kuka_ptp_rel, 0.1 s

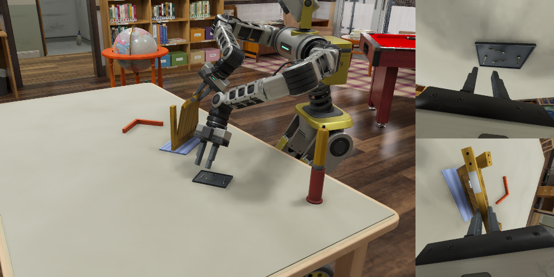R joints 104 -12 -104 82 -107 100 35, 461 63 197, 54 -36 -76, 64 -41 65, 13. L joints 92 56 -117 107 -130 73 110, 486 340 54, 38 37 -85, -71 71 0, 31. Torso joints 362. Base. Camera 653 1447 613, -15 -91 -39, -99 16 0

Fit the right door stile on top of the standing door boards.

R: PTP_REL {A1 -0.20, A2 0.02, A3 -0.21, A4 -0.18, A5 -0.18, A6 -0.23, A7 -0.09}
R: GRIP(0.5)
